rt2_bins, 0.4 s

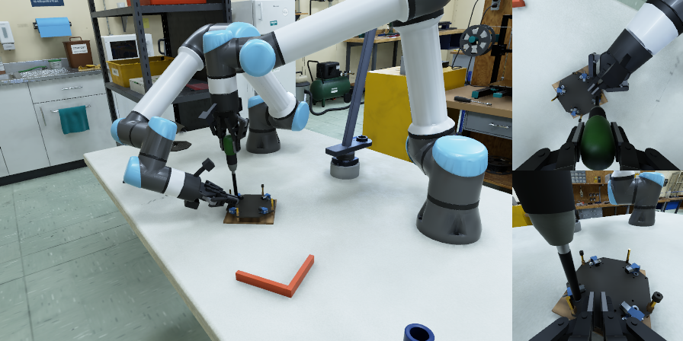R 460 -11 804, -85 28 -45, 33 94 -4, 7. L 436 -26 965, -6 -3 -100, 37 -93 0, 36. Camera 917 860 1295, -50 -78 -38, -83 55 -5

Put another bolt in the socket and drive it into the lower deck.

0 128 128 128 128 128 128 229 128 128 128 128 128 128 176
